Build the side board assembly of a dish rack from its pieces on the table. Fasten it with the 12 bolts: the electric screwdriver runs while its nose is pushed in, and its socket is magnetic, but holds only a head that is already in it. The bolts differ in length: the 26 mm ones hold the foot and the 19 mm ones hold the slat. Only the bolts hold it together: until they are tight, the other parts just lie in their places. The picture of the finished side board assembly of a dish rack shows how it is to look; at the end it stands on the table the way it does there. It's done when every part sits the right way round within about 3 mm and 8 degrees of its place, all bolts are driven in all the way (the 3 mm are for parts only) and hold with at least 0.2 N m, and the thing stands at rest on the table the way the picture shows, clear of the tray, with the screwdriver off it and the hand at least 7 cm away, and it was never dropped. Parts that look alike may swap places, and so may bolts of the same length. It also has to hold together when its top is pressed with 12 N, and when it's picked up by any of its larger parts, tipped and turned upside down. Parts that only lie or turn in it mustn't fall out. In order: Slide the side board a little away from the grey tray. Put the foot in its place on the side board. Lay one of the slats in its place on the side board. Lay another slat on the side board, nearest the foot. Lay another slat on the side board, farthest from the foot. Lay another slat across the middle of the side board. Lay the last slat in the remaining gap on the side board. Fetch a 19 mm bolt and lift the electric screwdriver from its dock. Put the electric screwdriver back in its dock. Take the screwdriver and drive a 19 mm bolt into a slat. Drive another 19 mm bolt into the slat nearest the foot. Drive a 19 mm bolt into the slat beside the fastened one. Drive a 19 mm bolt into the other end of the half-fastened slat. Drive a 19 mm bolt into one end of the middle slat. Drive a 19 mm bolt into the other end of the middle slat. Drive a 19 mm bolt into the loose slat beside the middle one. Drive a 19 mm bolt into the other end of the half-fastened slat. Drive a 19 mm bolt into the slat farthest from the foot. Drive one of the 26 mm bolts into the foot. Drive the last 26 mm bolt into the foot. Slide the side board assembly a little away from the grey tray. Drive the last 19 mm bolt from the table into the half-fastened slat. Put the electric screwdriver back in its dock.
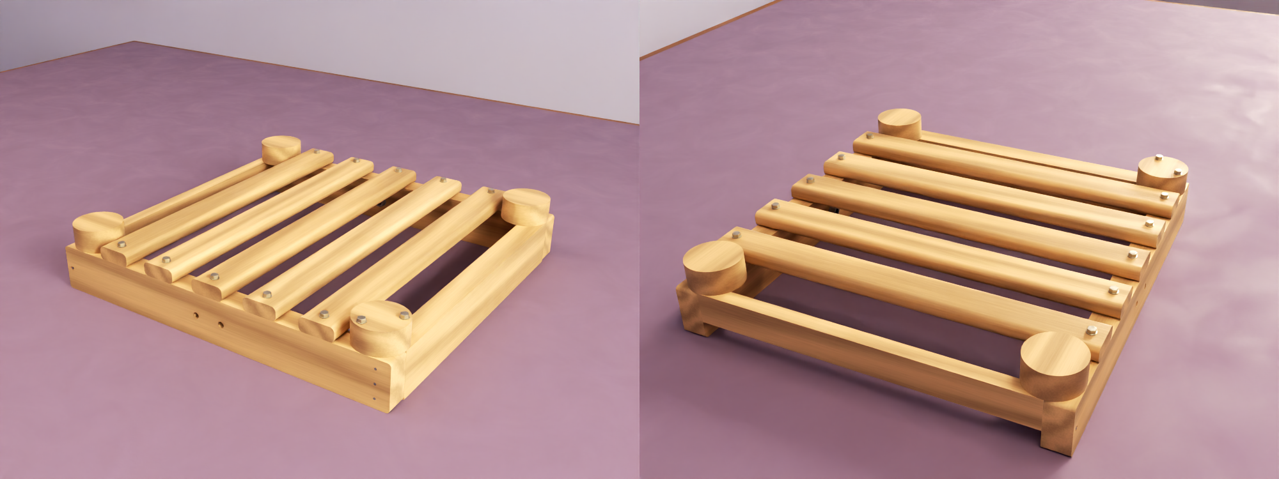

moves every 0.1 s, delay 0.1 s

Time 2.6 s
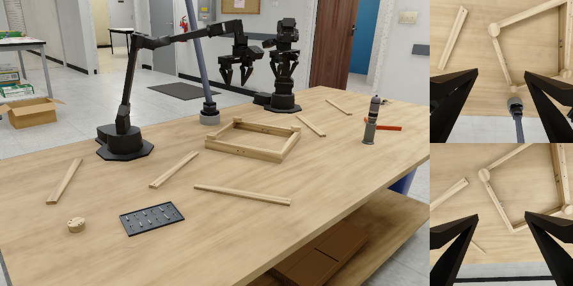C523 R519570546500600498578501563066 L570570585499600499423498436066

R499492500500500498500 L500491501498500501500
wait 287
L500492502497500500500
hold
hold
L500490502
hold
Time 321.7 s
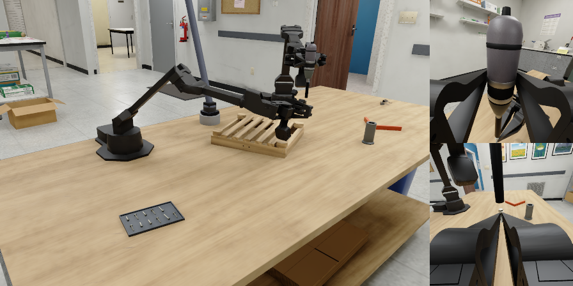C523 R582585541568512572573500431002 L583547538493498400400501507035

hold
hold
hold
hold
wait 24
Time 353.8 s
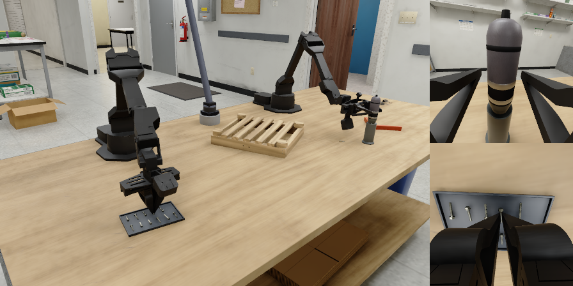C523 R458631435501600500582500557002 L661599563546498411411501454058

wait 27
L500483501497500498500
L498473505495500497500
L494467513494500497500
L489466523
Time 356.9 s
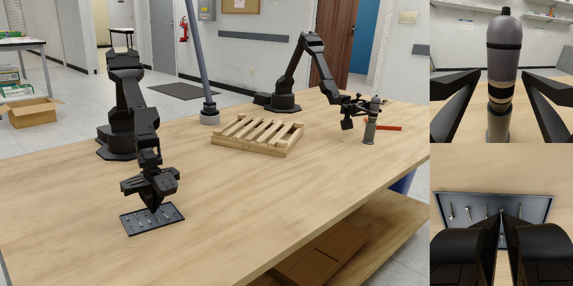C523 R458631435501600500582500557002 L661599564546498411411501454058

L484469530495500496495
L481479533500500495500
L479488529507501493484
L478494522515503489500
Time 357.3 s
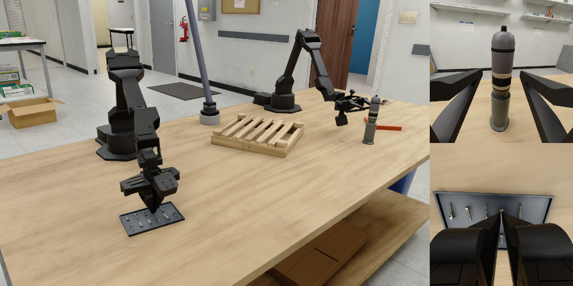C523 R458631435501600500582500557002 L656598573546500411411505454044

L478500515522506486479
L478506510527508483500
L478507507530510482483
L479506503531512482500
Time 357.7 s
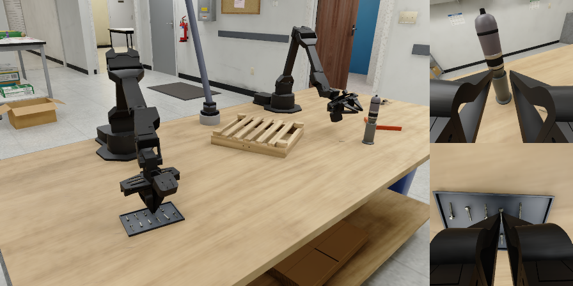C523 R458631435501600500582500557002 L649604576541521411411531467014

L481502500531514482500
L485496495530516482500
L487489491528518482500
L488485490527519483500
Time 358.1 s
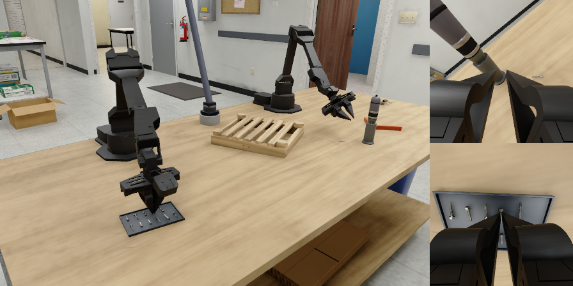C523 R458631435501600500582500557002 L643611576532549419415553499014

L490486492528521484503
L490492495529523485500
L490494497529524487496
L489492500528525489500
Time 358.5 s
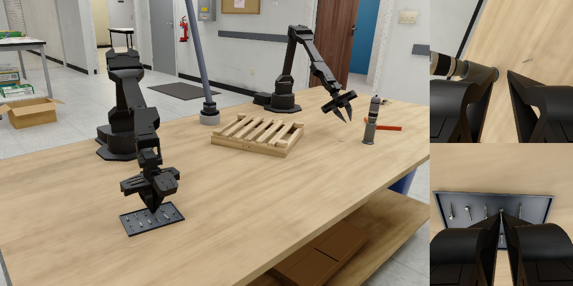C523 R458631435501600500582500557002 L639613575523571433429559539012

L489491502528525491500
L489488504528527492500
L489485505527528493500
L489484506526529494500
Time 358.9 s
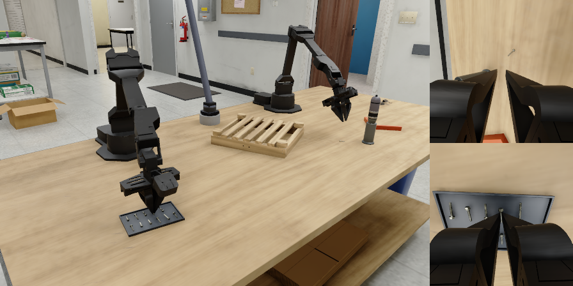C523 R458631435501600500582500557002 L635612576512588453451546574012

L491486503525528495500
L494493498523527497500
L497502490521525498500
L500512483518522500500
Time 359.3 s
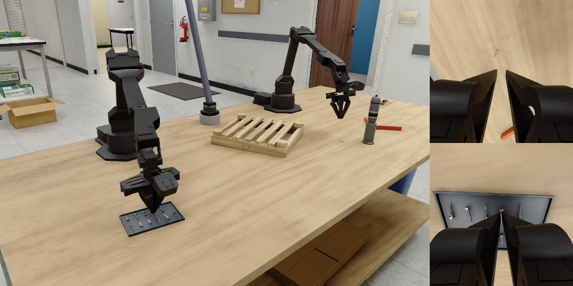C523 R458631435501600500582500557002 L632612577504597478483522596012

L502519477516520500500
L502523474514519501500
L502523475512517501500
L502522478510515502500
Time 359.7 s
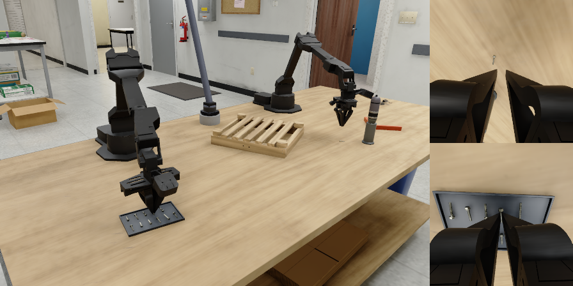C523 R458631435501600500582500557002 L632619571500600492501508600012

L502520482507511501500
L502518486504508501500
L502515491
L501511495
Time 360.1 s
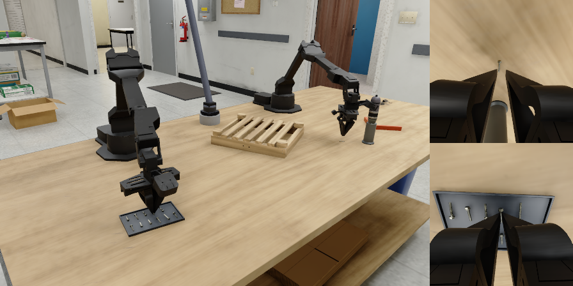C523 R458631435501600500582500557002 L633628567498600500512500599012

L500506497499501500500
hold
hold
hold
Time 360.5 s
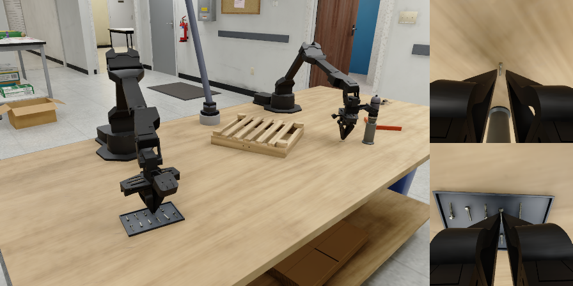C523 R458631435501600500582500557002 L633630567498600500512500599012

hold
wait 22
L500499497
L500502495499501500500
L500504495
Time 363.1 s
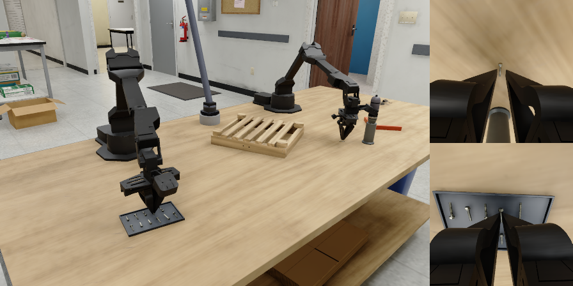C523 R458631435501600500582500557002 L633630567498600500512500599012

L500503494498502500500
L500499493
L500499493497501500488
hold
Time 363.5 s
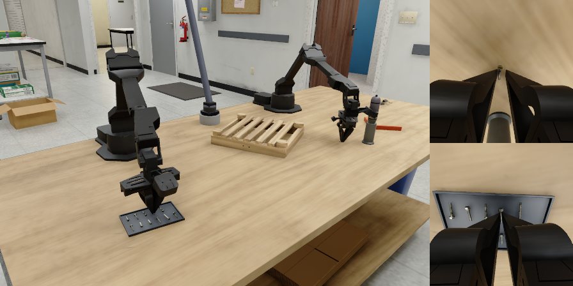C523 R458631435501600500582500557002 L633632567497600501513499599012

L500499494
hold
hold
hold
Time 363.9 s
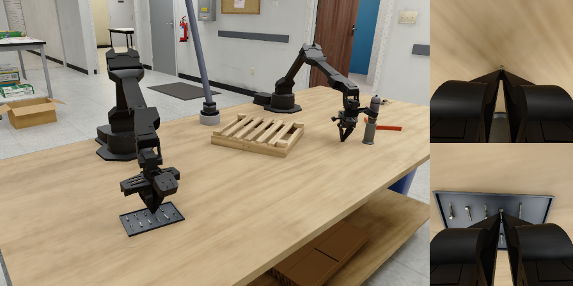C523 R458631435501600500582500557002 L633632567497600500513500599002

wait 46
L500497496
L501483494496501499500
L501465492494500499500
L499453491493500498500
L495442492492500498500
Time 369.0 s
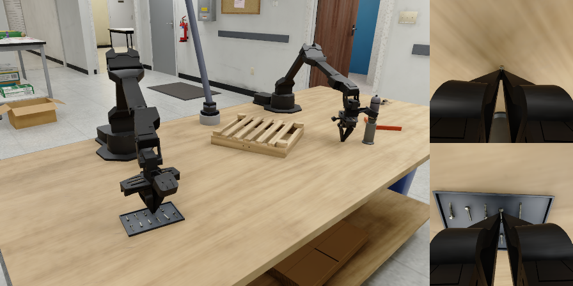C523 R459631435500600500582500557002 L633632567497600501514500599002

L483436494492501498500
L470436497492502498500
L455440501494503499500
L443445505495504499500
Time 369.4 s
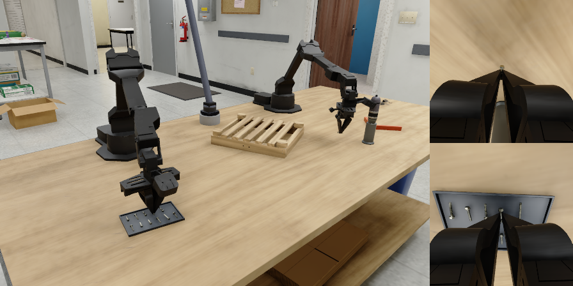C523 R459631435500600500582500557002 L626620567498600498515502599002

L437447507496505500500
L434448509496505500500
L434448509496505500500
L434450509496505500500
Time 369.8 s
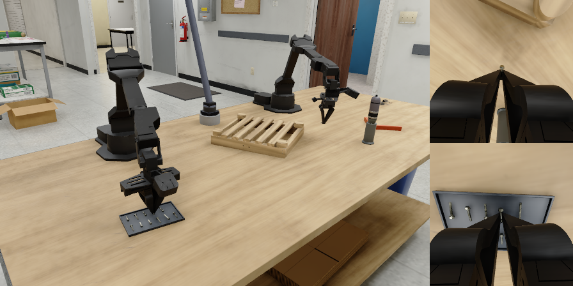C523 R459631435500600500582500557002 L606611569497600499519501598002

L434454510496505500500
L433460511496505500500
L430468513496505501500
L428476514495505501500
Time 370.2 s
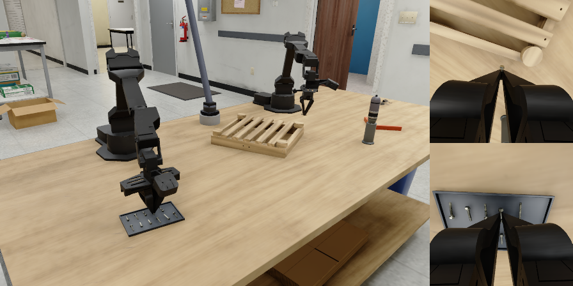C523 R459631435500600500582500557002 L586604572497600500524501597002

L427486516496505501500
L425494516497506501500
L424498516498506501500
L424500516498506501500
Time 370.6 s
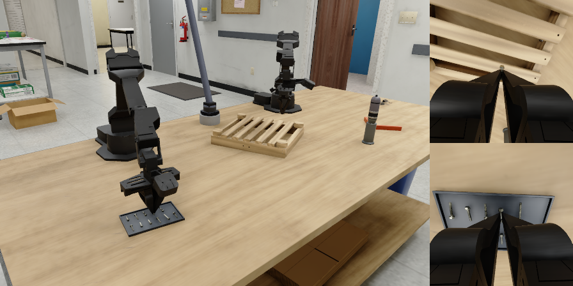C523 R459631435500600500582500557002 L564605577497600501529500596002

L425502517498506501500
L426505516499506501500
L426504514498506501500
L425503511498505501500
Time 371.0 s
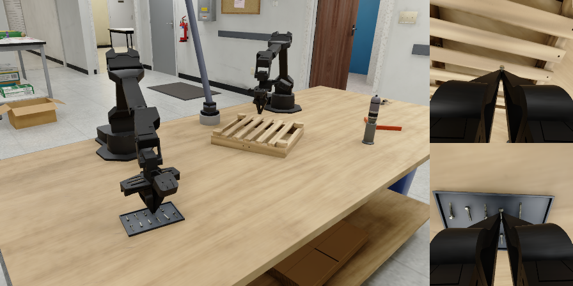C523 R459631435500600500582500557002 L542608583497600501534500594002

L425503512498505501500
L426503514498505501500
L427504515498506501500
L429506514499506501500
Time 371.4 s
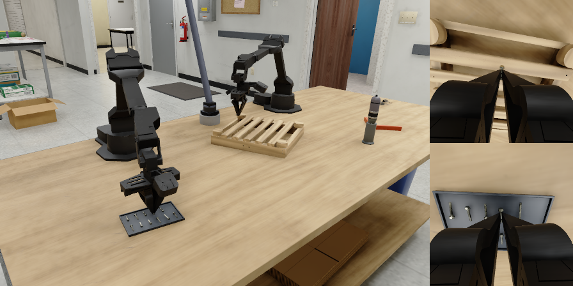C523 R459631435500600500582500557002 L520611587497600501539500592002

L434513513499505501500
L439521511499504501500
L448527509498503501500
L458530506498503502500
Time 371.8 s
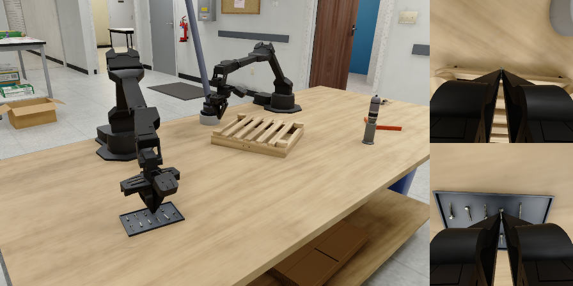C523 R459631435500600500582500557002 L501618591498600502543500590002

L471528504
L483524501498502502500
L490516500
L495509499499500501500
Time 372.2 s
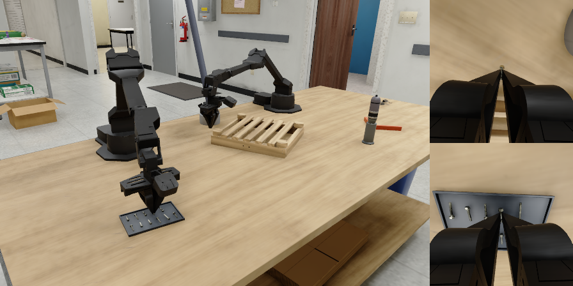C523 R459631435500600500582500557002 L494628593497600501545501589002

L497505500
hold
hold
hold
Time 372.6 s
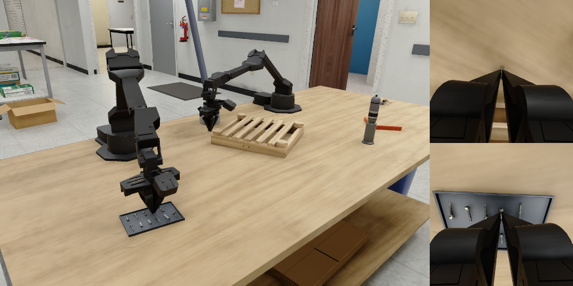C523 R459631435500600500582500557002 L494630593498600502545500589002

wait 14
L497496499
L497500499499501501500
L497502499
L497503500
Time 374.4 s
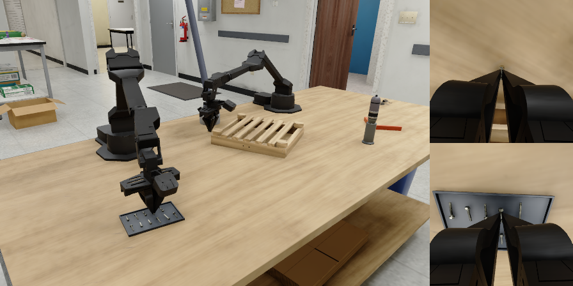C523 R459631435500600500582500557002 L494631593498600502545500589002

L498502500
L498502500
hold
hold
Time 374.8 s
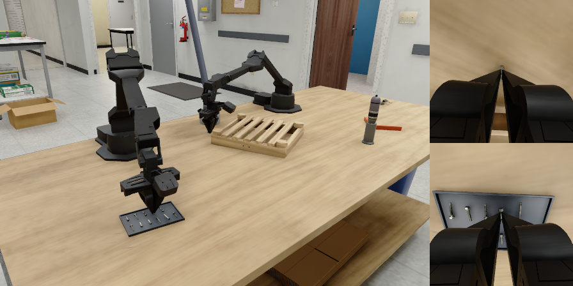C523 R459631435500600500582500557002 L494632593497600501545500589002

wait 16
L498499500500501500515
L498499500500501500511
hold
hold
